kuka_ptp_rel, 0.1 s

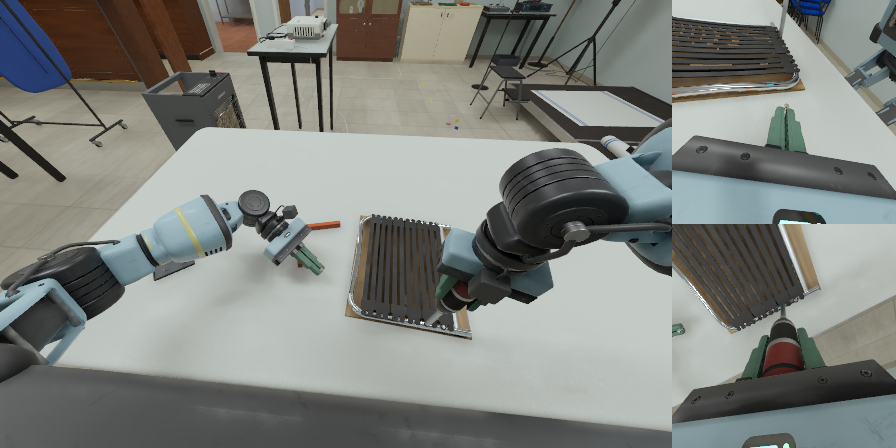R joints 141 47 -110 134 -78 77 102, 359 -176 175, -4 2 -100, -33 -94 -1, 37. L joints 84 35 -73 81 126 -74 89, 461 73 46, -43 -77 -48, -87 49 0, 2. Torso joints 387. Base. Head 5 50. Camera 199 6 526, 64 6 -76, 8 -100 0

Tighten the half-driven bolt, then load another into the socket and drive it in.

R: PTP_REL {A1 -0.05, A2 0.00, A3 -0.01, A4 -0.08, A5 -0.01, A6 0.00, A7 -0.07}
R: GRIP(25.1)
L: PTP_REL {A1 0.01, A2 -0.06, A3 -0.01, A4 -0.12, A5 0.01, A6 -0.04, A7 -0.04}
L: GRIP(0.0)
